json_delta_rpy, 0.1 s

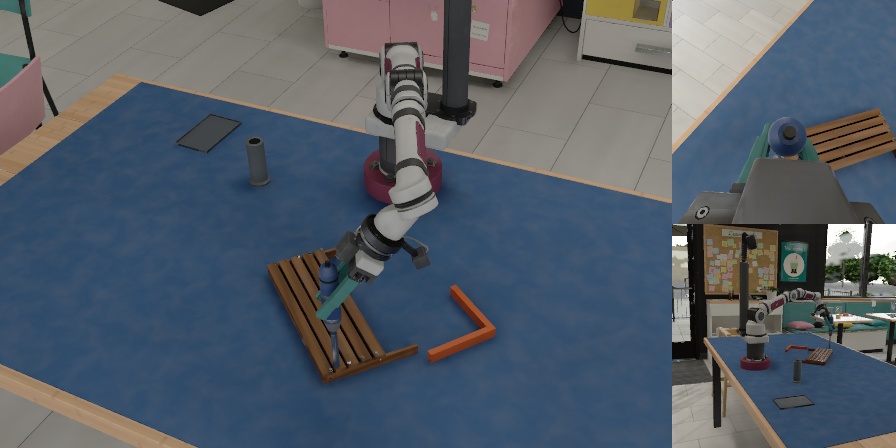R 574 125 176, 28 -51 -81, -88 -48 0, 30. Camera 1446 665 1130, -68 -40 -61, -46 88 -6

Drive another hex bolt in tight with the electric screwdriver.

{"arm": {"position": {"x": -0.2, "y": 0.4, "z": -1.1}, "grip": 0.01}}
